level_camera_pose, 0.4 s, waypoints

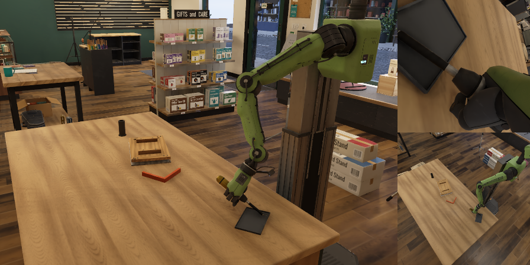R 137 731 1211, -32 87 37, -50 18 -85, 0, tips 35 65 102, 20 39 66, 6 38 66, -10 36 60. Base. Camera 750, 0 34 94, 100 -1 0
R534683553468587537450518415000t500500500i500500500m500500500r500500500 B500500500

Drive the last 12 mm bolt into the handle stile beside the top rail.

R535683551467587537452518414000t500501499i501508492m499508494r500507493 B501500500
